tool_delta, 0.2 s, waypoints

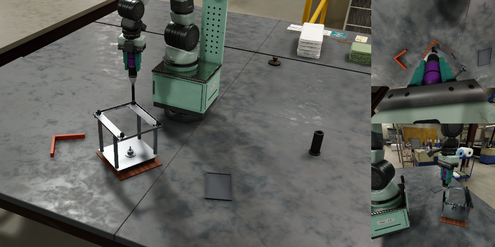R -176 683 1502, 0 100 0, 98 0 -19, 33. Camera 1026, 2 53 85, 100 -4 0

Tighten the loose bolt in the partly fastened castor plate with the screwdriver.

R500500500500500500467
